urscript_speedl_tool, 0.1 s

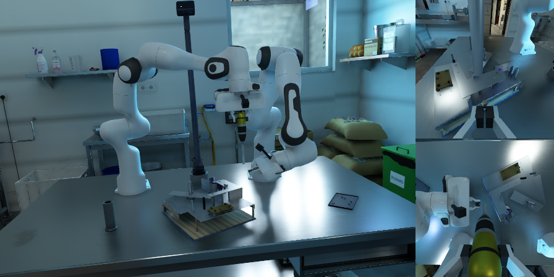R 125 178 1229, 1 100 -3, -100 1 -9, 34. L 160 411 1236, -96 29 -1, -2 -3 100, 3. Camera 572, -1 20 98, 100 6 0

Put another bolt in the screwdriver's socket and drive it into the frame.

speedl(in_tool([0.001, 0.001, 0.000, 0.00, 0.00, 0.00]), a=5) # right
rq_move(177) # right
speedl(in_tool([0.025, -0.013, 0.042, 0.00, 0.12, 0.09]), a=5) # left
rq_move(238) # left
